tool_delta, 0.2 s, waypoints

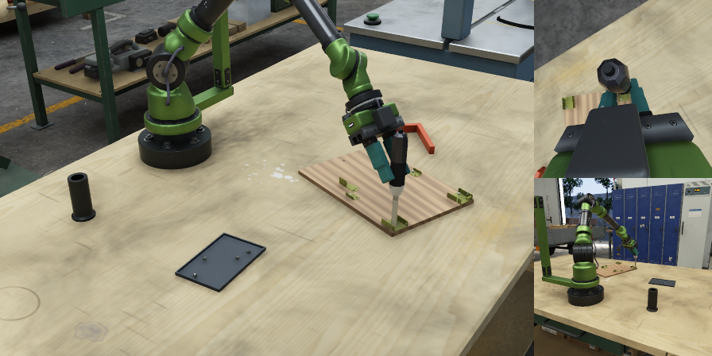R 221 616 1134, 36 76 -54, -84 0 -55, 28. Camera 1503, -1 48 88, 100 2 0

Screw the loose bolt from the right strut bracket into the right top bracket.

R497500503500500500472
